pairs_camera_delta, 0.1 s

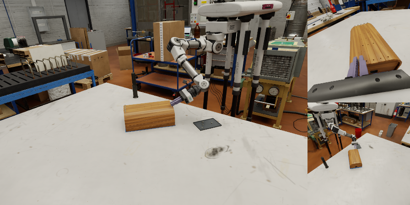R 117 7 1213, -86 50 8, -15 -42 90, 6. Base. Camera 661, -5 -90 -42

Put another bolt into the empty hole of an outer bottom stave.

position x=+0 y=+2 z=+1 grip=-6
